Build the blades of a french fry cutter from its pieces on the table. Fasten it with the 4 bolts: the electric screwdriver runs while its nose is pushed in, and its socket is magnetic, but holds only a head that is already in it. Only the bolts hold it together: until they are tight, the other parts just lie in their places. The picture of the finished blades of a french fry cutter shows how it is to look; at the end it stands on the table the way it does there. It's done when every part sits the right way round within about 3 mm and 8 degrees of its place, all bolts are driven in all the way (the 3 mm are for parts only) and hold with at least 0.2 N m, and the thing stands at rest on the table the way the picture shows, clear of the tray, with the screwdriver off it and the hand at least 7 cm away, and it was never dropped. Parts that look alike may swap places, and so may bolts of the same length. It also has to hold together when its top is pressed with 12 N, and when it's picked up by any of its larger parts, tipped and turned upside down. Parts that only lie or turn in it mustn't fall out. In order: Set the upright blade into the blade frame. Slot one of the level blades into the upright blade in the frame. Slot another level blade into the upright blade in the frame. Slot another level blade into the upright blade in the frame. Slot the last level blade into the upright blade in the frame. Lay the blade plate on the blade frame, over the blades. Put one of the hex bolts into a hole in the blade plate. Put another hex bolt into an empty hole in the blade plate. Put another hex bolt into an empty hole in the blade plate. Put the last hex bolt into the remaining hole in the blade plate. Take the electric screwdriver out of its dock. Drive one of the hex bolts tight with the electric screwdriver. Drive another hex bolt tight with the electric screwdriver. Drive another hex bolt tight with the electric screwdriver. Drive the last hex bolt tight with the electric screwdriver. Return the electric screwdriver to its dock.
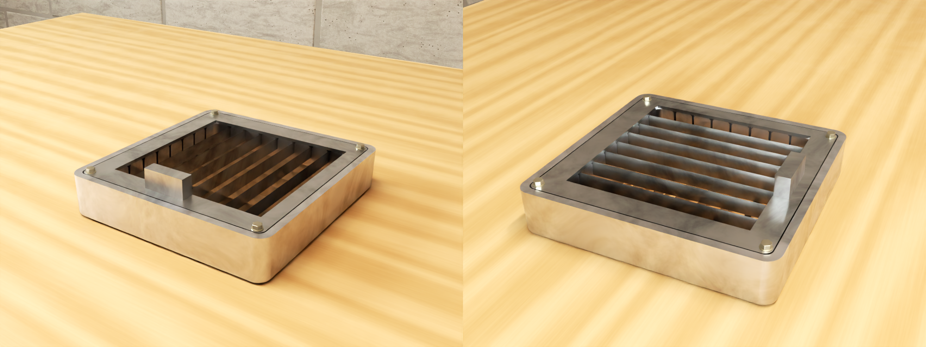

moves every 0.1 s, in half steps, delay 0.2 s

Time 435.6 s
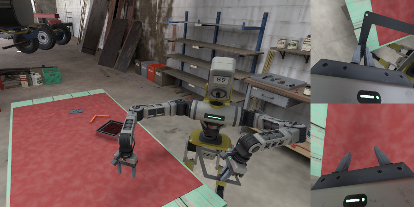C525 R469698453500600500405500532069e475644525 L580669421472595511495488599012e661622446

R500500500 L556510472493490471500e492492510
Re502498498 L559532467494492481500
L557550467498496490500
L553560468
L548562473
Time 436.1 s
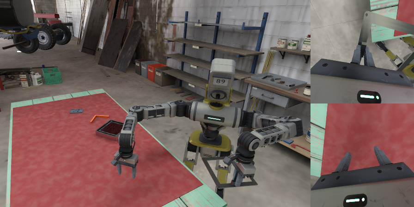C525 R469698453500600500405500532069e475644525 L594671413498600500484499599012e658618448

L535548481502500500500
L523530490
L509512496
hold
hold
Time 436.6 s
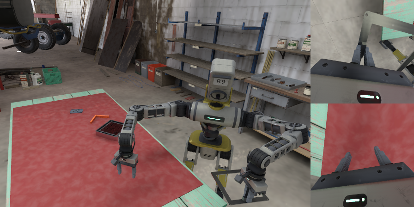C525 R469698453500600500405500532069e475643525 L605685407500600500483500599012e665625447

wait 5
B499500502
R505500493500498500500 L506498501502498502500 B497500509
R515500481500494500500 L521498502502496502500 B495500520
R526498467500492500500 L537498503502494500500 B492500532
R534498461500492500500 L545498504502492500500 B489500542
